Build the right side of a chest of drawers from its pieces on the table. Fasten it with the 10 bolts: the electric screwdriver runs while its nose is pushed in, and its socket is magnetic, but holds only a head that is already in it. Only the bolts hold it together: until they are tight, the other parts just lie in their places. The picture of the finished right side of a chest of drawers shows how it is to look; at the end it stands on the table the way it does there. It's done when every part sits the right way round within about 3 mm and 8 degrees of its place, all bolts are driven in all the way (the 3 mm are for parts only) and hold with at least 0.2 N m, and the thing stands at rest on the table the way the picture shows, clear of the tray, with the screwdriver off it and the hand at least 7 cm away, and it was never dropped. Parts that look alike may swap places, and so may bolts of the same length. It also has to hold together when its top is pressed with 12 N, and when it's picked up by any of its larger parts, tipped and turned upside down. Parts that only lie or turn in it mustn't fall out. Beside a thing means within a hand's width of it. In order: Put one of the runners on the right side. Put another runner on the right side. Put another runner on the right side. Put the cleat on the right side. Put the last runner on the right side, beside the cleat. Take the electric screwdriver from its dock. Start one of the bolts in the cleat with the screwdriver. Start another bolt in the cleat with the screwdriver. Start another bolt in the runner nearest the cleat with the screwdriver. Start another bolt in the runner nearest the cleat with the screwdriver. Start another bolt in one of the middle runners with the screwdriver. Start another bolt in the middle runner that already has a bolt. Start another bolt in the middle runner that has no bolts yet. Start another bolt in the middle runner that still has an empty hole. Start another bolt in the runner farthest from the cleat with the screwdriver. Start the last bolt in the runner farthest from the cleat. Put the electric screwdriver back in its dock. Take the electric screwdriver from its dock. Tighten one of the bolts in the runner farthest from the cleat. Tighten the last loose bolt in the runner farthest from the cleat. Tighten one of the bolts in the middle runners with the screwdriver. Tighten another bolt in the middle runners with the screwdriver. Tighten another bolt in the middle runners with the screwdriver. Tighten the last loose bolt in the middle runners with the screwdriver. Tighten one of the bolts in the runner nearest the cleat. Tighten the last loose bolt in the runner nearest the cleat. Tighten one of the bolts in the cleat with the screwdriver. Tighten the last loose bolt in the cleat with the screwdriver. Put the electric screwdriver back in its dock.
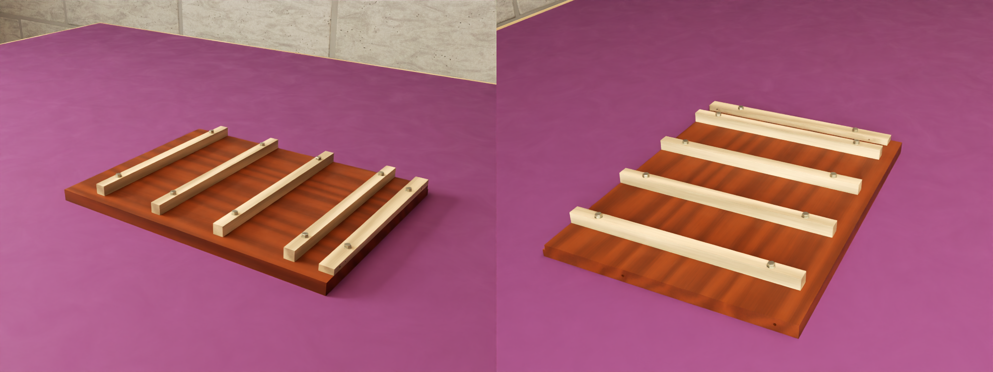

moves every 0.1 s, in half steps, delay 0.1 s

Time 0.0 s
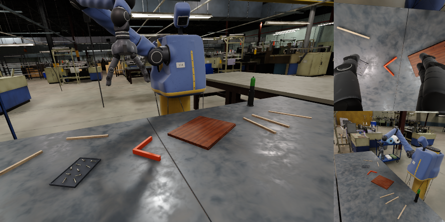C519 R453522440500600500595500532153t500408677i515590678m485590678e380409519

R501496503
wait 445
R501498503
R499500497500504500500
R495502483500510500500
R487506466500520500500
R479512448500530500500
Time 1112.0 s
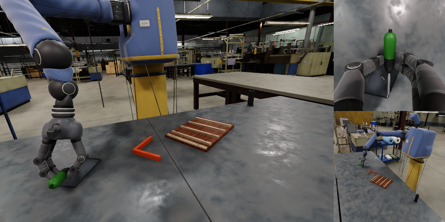C519 R413581352492596474402488484023t500477676i515522677m485523677e353435431

hold
hold
hold
hold
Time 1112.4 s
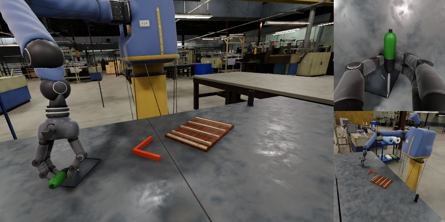C519 R413581352498597476402493483023t500477676i515522677m485523677e349435434

hold
hold
hold
hold
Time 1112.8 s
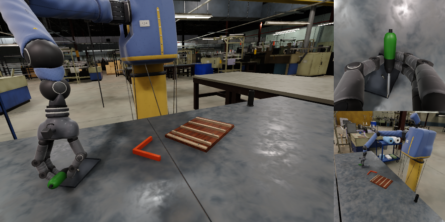C519 R413581352498597476402494483023t500477676i515522677m485523677e349435434

hold
hold
hold
hold
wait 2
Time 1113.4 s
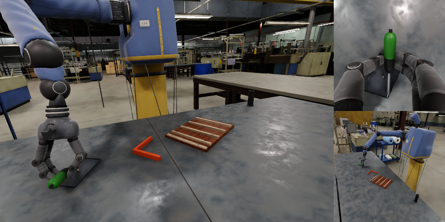C519 R413581352498597476402494483023t500477676i515522677m485523677e349435434

hold
hold
hold
hold
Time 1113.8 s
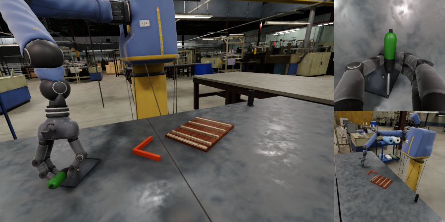C519 R413581352498597476402494483023t500477676i515522677m485523677e349435434

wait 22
Rm500480492
hold
hold
hold
R501496504
R499496504502498494500
R497494503503496486500
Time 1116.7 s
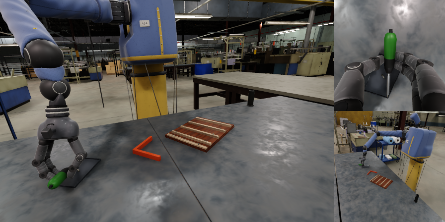C519 R413581352498597476402494483023t500477676i515522677m485523677e349435434

R497494501503496480500
R497494501504494478500
R497494501504494478500
R499494502504494478500
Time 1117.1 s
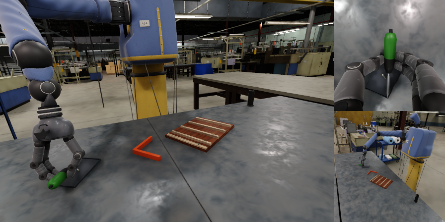C519 R413581352512597479402508479023t500477676i515522677m485523677e341436438

R499494502506494479500
R499494502505494481500
R499496502504496484500
R499496504501498492500
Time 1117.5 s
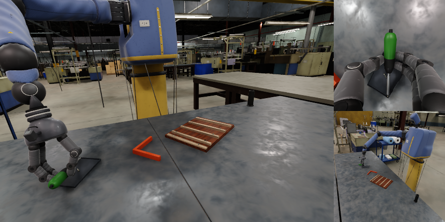C519 R413581352525595483405521477023t500477676i515522677m485523677e337438441

hold
hold
hold
hold
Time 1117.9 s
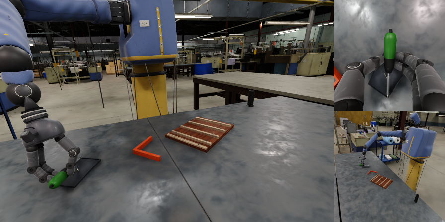C519 R413581352528594483406524476023t500477676i515522677m485523677e336438442

hold
hold
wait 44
R501494503
R502490501
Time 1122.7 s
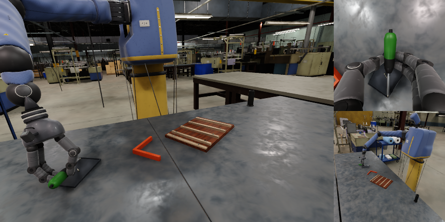C519 R413581352528594483406524476023t500477676i515522677m485523677e336438442

R503486499
R503480499
R503476497
R501474496e506490494
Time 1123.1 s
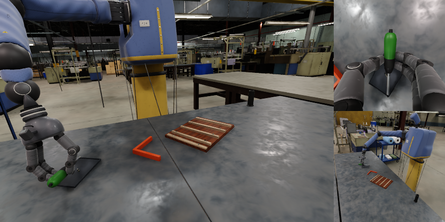C519 R413579351528594483406524476023t500477676i515522677m485523677e336438442

R501476496
R503482499
R503486499
hold
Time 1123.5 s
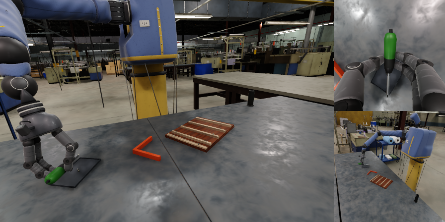C519 R413576350529594483406524476023t500477676i515522677m485523677e336435442

hold
hold
hold
R501494503
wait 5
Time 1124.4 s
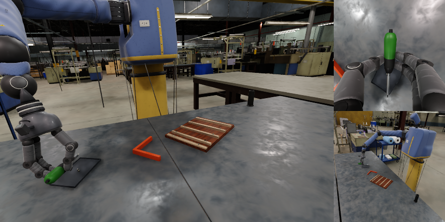C519 R413575350528594483406524476023t500477676i515522677m485523677e336435442

hold
hold
hold
hold
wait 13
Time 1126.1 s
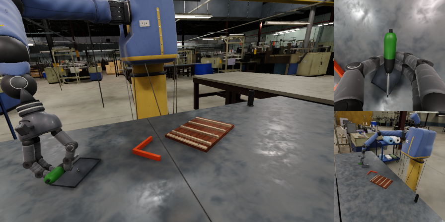C519 R413575350528594483406524476023t500477676i515522677m485523677e336435442

hold
hold
hold
hold
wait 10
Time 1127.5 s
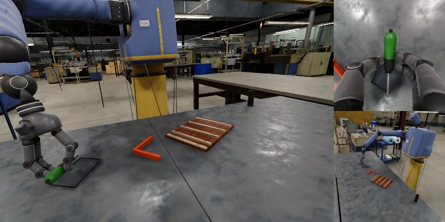C519 R413575350528594483406524476023t500477676i515522677m485523677e336435442

R501490503
R503480499
R507464498
R517446506501502498500
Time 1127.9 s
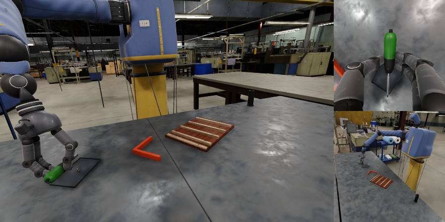C519 R413574350528594483406524476023t500477676i515522677m485523677e336434442

R532438522501508496500
R553438542505520491500
R569448557512534485500
R572456564516548478500
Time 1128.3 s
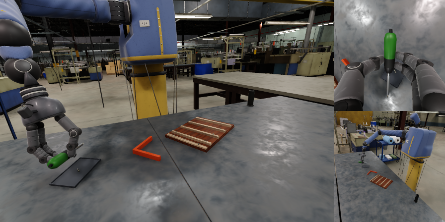C519 R419563354530594483405527483023t500477676i515522677m485523677e332431444

R568464565520558473500e473514522
R562470563524564470500
R556474556527566467500
R555476554531566467500
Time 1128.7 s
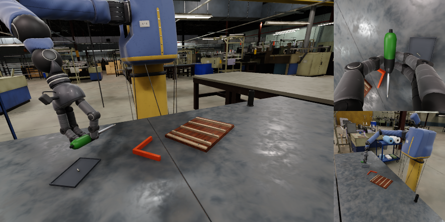C519 R435555368540590481416544531023t500477676i515522677m485523677e325434450

R553478553533564467500
R553482553533562467500e479522522
R552484555536562466500
R553480553538560465500
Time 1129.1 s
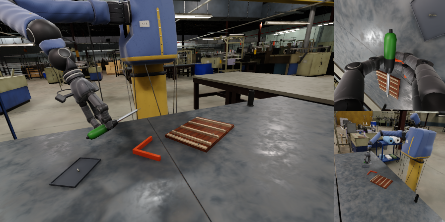C519 R447552379551584480452547574023t500477676i515522677m485523677e320439455

R553478553540558466500
R555478554540558466500
R555480554543558464500
R553482553545554465500e488522517
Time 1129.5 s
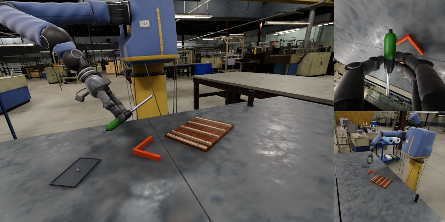C519 R458548389561576479499528596023t500477676i515522677m485523677e317444459

R551484553547552464500
R553486553549552465500
R553488553551550465500
R557486555553546464500
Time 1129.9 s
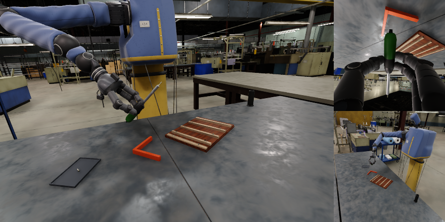C519 R468545398569568478535495594023t500477676i515522677m485523677e316448461

R554486556553544464500
R554486556553544464500e500530511
R555488558555542465500
R554488556558540464500
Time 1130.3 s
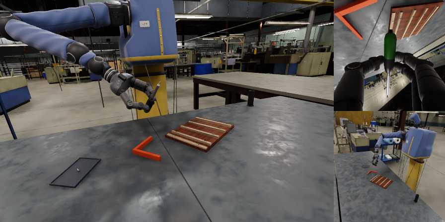C519 R481542411579557478557446562023t500477676i515522677m485522677e316456463

R554488558560536464500
R554488556560534464500
R554488556560532464500
R556492556562532465500e514544507
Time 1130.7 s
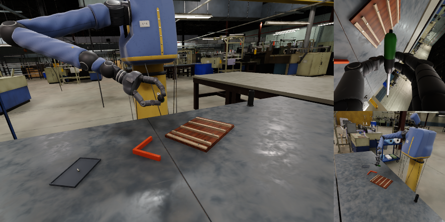C519 R491540420585548479552417522023t500477676i515522677m485522677e317463465

R554492556564530466500
R557490555566526464500
R556492556566524464500
R557488555566522464500
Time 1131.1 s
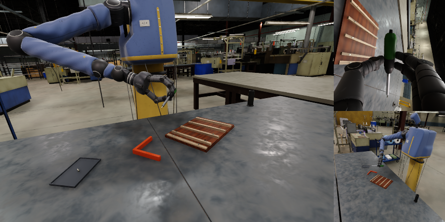C519 R502539431591536479529409471023t500477676i515522677m485522677e322473466

R552490555566520464500e524558511
R554492558568518465500
R554494558568516465500
R555492558570512466500
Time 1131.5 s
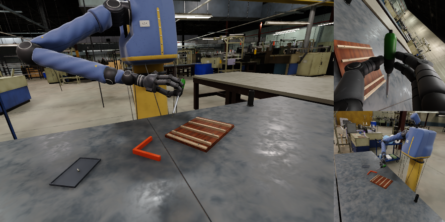C519 R515537444595522480498435424023t500477676i515522677m485522677e329490469

R560494564569510468500
R567492569565508468500e548576521
R572498571557506472500
R573506569544504480500
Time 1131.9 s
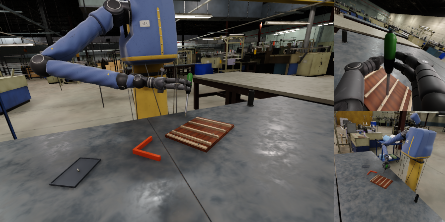C519 R528536457598509480482482403023t500477676i515522677m485522677e339506473

R563516561528502487500e555566524
R550526550516500491500
R535534538
R522538523503500499500
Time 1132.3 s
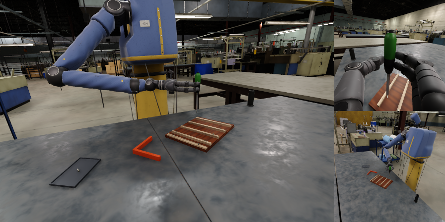C519 R539539468598504481481502402023t500477676i515522677m485522677e348516477

R510532512e512512509
R505524504
R504510501
R502504501
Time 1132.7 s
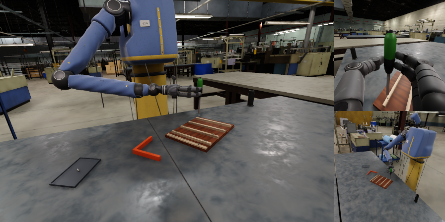C519 R542547470598503481481503402023t500477676i515522677m485522677e351521480

hold
R501498503
hold
hold
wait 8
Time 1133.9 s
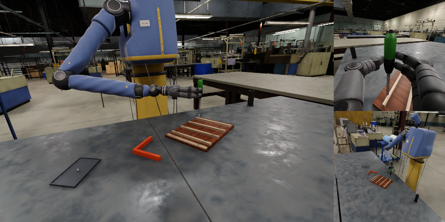C519 R542547471598504481481503402023t500477676i515522677m485522677e352521480

hold
hold
hold
hold
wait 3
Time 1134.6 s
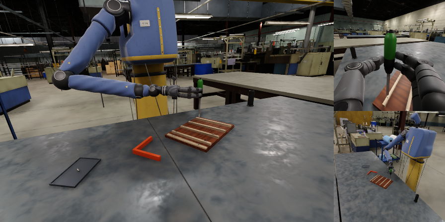C519 R542547470598504481481503402023t500477676i515522677m485522677e352521480

hold
hold
hold
hold
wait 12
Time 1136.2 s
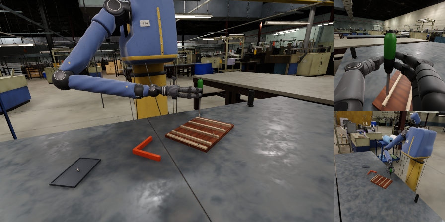C519 R542547471598504481481503402023t500477676i515522677m485522677e352521480

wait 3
Rm500481493
R501498503498500499500
R502502505497500497500
R502504505495500496500
R503506503
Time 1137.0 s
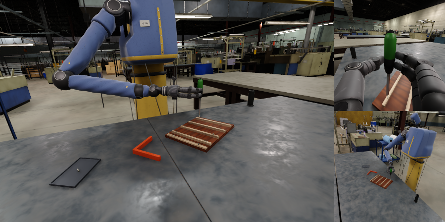C519 R542548471598502481481502402023t500477676i515522677m485522677e352522480

R501504503
hold
hold
hold
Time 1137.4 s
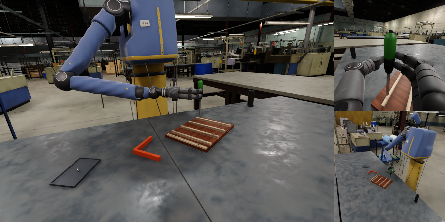C519 R542549471598501481481501402023t500477676i515522677m485522677e352522481

hold
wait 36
R501498503
R501504504
R501506504
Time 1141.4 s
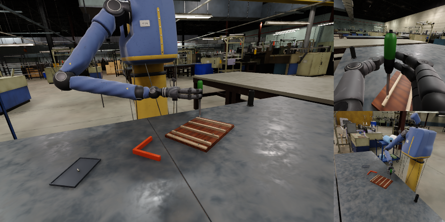C519 R542549471598501481481501402023t500477676i515522677m485522677e352522481

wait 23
Rt500525489
hold
hold
hold
hold
hold
hold
hold
hold
hold
hold
hold
hold
hold
hold
hold
hold
hold
hold
R503500503
R503504503
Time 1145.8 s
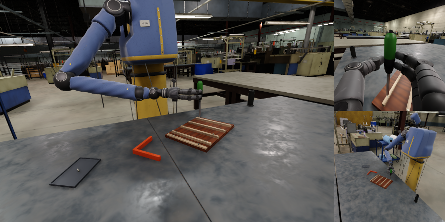C519 R542550471598501481481501402023t500477676i515522677m485522677e352522481

R503506503
R502506501
R502506501
R501504503
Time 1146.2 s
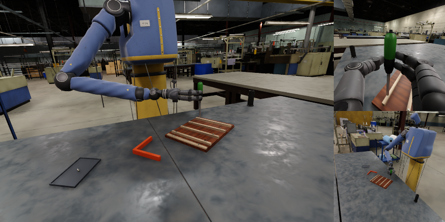C519 R542552471598501481481501402023t500477676i515522677m485522677e353523482

R501502504
hold
hold
hold
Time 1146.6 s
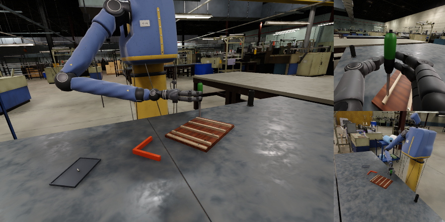C519 R542552471598501481481501402023t500477676i515522677m485522677e353523482

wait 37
R501500503
R503504503
R503506503
R501506503
R499506502
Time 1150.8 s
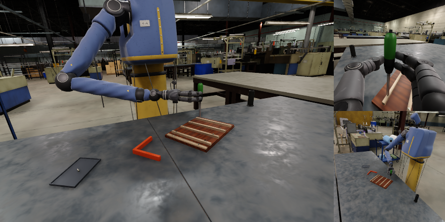C519 R542553471598501481481501402023t500477676i515522677m485522677e353524482

Re499498496
hold
R501504503
hold
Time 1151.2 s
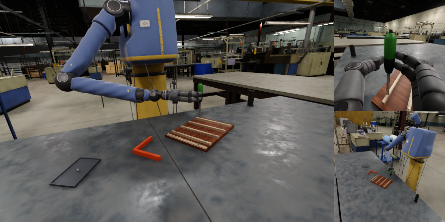C519 R542553471598501481481501402023t500477676i515522677m485522677e353523482

hold
hold
hold
hold
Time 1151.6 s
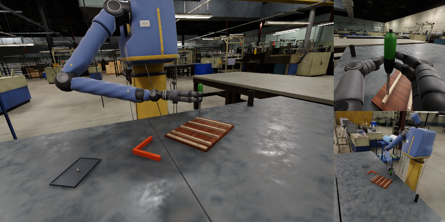C519 R542553471598501481481501402023t500477676i515522677m485522677e353523482

hold
hold
hold
hold
